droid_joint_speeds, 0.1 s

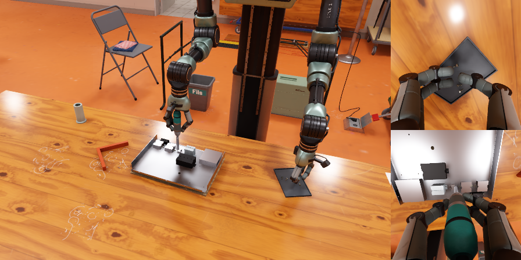R joints -9 -6 98 -8 -88 92, 372 -213 134, 2 -3 -100, -5 -100 3, 19, tips 0 -18 145, 12 20 146, -12 16 146. L joints 1 4 68 4 -69 153, 391 268 27, 0 0 -100, 91 -42 0, 7, tips 0 12 129, 12 -12 130, -12 -11 130. Torso joints 932. Base. Camera 1317 167 827, -78 -26 -57, -32 95 2

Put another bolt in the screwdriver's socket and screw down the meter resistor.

[0.00, 0.00, 0.00, 0.00, 0.00, 0.00, 0.97, 0.000, 0.000, 0.000, 0.000, 0.000, 0.000, 0.000, 0.000, 0.000, 0.00, 0.00, 0.00, 0.00, 0.00, 0.00, 0.95, 0.000, 0.000, 0.000, 0.000, 0.000, 0.000, 0.000, 0.000, 0.000, 0.000, 0.000, 0.000, 0.00]
